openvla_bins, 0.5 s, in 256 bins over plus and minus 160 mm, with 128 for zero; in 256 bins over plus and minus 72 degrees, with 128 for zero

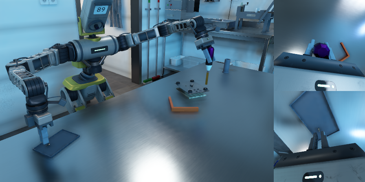R -342 178 802, 0 92 40, 69 29 -67, 12. L 393 -166 1145, 38 93 3, -69 30 -66, 32. Base. Camera 521, 0 -92 -40

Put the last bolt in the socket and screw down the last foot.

128 138 132 128 131 129 28 128 128 128 128 128 128 52 128 128 128
